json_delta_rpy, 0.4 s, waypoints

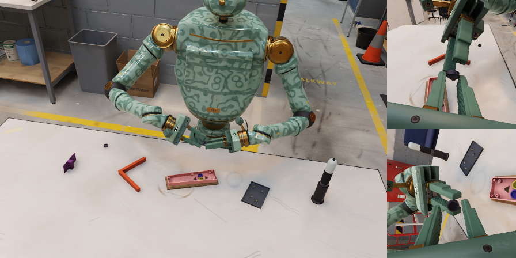R 422 -22 926, 0 91 -41, 51 -36 -78, 32. L 421 9 909, 21 -95 -24, -95 -14 -28, 19. Base. Camera 1409 75 1739, -79 -10 -61, -16 99 5

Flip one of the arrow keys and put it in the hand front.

{"right": {"position": {"x": -1.0, "y": 8.8, "z": -6.2}, "rotation": {"roll": -0.3, "pitch": -0.1, "yaw": 0.0}}, "left": {"position": {"x": -0.1, "y": 0.0, "z": 0.2}, "rotation": {"roll": 0.0, "pitch": -0.4, "yaw": 0.0}, "grip": 0.14}, "base": {"forward": 0.0, "left": 0.1, "turn_left": 0.0}}
